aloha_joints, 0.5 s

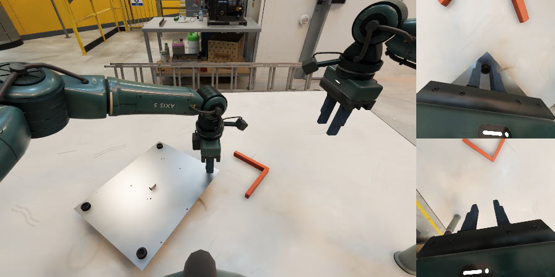R joints 98 56 -83 96 -84 103 -50, 471 -298 232, 0 0 -100, 100 1 0, 34. L joints 96 5 -110 75 -78 73 -23, 490 -20 76, 0 0 -100, -100 0 0, 20. Torso joints 325. Base. Camera 114 -3 502, 76 -3 -65, -3 -100 0
[1.683, 0.087, -1.922, 1.304, -1.362, 1.277, -0.399, 0.18, 1.711, 0.975, -1.446, 1.674, -1.463, 1.803, -0.864, 0.31, 0.325, 0.000, 0.000, 0.000]

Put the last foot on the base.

[1.660, 0.078, -1.935, 1.291, -1.378, 1.261, -0.398, 0.09, 1.711, 0.975, -1.446, 1.675, -1.463, 1.803, -0.864, 0.31, 0.325, 0.000, 0.000, 0.000]
